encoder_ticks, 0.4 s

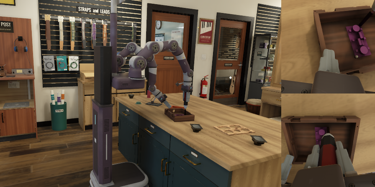R joints 1 45 26 77 1 32 -1, 509 -198 157, 0 0 -100, -2 -100 0, 31. L joints -32 45 59 75 0 -44 0, 447 -53 68, 60 -38 -71, -53 -85 0, 0. Torso joints 794. Base. Camera -629 -1669 554, 43 88 -19, 90 -43 3
2062,2556,2340,2925,2054,2417,2040,31,1687,2560,2719,2901,2049,1547,2050,0,794,0,0,2048

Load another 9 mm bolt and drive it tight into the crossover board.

2062,2559,2341,2923,2051,2414,2043,0,1687,2562,2718,2899,2048,1550,2050,0,793,0,0,2048
